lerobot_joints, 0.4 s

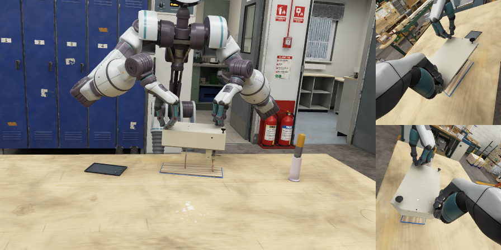R joints 55 36 -32 105 68 -84 -17, 661 -132 212, -9 0 -100, 49 87 -4, 3, tips 21 45 153, 33 68 153, 9 68 154. L joints 44 33 -27 122 48 -90 8, 592 113 206, -9 0 -100, -77 64 7, 0, tips 21 -46 152, 33 -66 153, 9 -65 153. Torso joints 517. Base. Camera 1963 -282 532, -95 18 -24, 17 98 6
{"right_j1.pos": 54.8, "right_j2.pos": 36.4, "right_j3.pos": -32.2, "right_j4.pos": 105.4, "right_j5.pos": 68.3, "right_j6.pos": -83.7, "right_j7.pos": -17.1, "right_grip.pos": 2, "right_thumb_x.pos": 21.3, "right_thumb_y.pos": 44.9, "right_thumb_z.pos": 152.6, "right_index_x.pos": 33.5, "right_index_y.pos": 68.4, "right_index_z.pos": 153.2, "right_middle_x.pos": 8.6, "right_middle_y.pos": 68.0, "right_middle_z.pos": 154.1, "left_j1.pos": 43.7, "left_j2.pos": 33.3, "left_j3.pos": -26.7, "left_j4.pos": 121.7, "left_j5.pos": 48.2, "left_j6.pos": -89.8, "left_j7.pos": 7.6, "left_grip.pos": 0, "left_thumb_x.pos": 20.7, "left_thumb_y.pos": -46.0, "left_thumb_z.pos": 151.6, "left_index_x.pos": 32.9, "left_index_y.pos": -65.8, "left_index_z.pos": 153.0, "left_middle_x.pos": 8.9, "left_middle_y.pos": -64.7, "left_middle_z.pos": 152.6, "t1.pos": 517.1, "forward.pos": 0.0, "left.pos": 0.0, "turn_left.pos": 0.0}

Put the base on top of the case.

{"right_j1.pos": 54.6, "right_j2.pos": 36.5, "right_j3.pos": -32.1, "right_j4.pos": 105.5, "right_j5.pos": 68.4, "right_j6.pos": -83.6, "right_j7.pos": -17.1, "right_grip.pos": 0, "right_thumb_x.pos": 22.8, "right_thumb_y.pos": 55.2, "right_thumb_z.pos": 149.6, "right_index_x.pos": 32.9, "right_index_y.pos": 65.7, "right_index_z.pos": 152.2, "right_middle_x.pos": 8.6, "right_middle_y.pos": 64.0, "right_middle_z.pos": 153.2, "left_j1.pos": 43.7, "left_j2.pos": 33.3, "left_j3.pos": -26.9, "left_j4.pos": 121.9, "left_j5.pos": 48.1, "left_j6.pos": -89.8, "left_j7.pos": 7.8, "left_grip.pos": 0, "left_thumb_x.pos": 22.8, "left_thumb_y.pos": -54.6, "left_thumb_z.pos": 149.9, "left_index_x.pos": 32.5, "left_index_y.pos": -64.1, "left_index_z.pos": 152.4, "left_middle_x.pos": 8.9, "left_middle_y.pos": -62.7, "left_middle_z.pos": 151.6, "t1.pos": 517.0, "forward.pos": 0.1, "left.pos": -0.1, "turn_left.pos": 0.0}
